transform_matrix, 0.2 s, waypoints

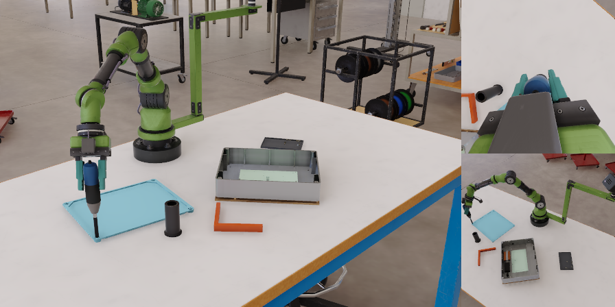R 358 -482 166, 36 -30 -88, -64 -77 0, 42. Camera 1523 -1155 803, -65 65 -39, 71 71 0
matrix: 0.678 -0.642 0.359 0.358 -0.567 -0.767 -0.301 -0.482 0.469 0.001 -0.883 0.166; gripper: 0.042

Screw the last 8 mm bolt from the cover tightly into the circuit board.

matrix: 0.677 -0.642 0.360 0.358 -0.566 -0.767 -0.302 -0.481 0.470 0.001 -0.883 0.162; gripper: 0.032
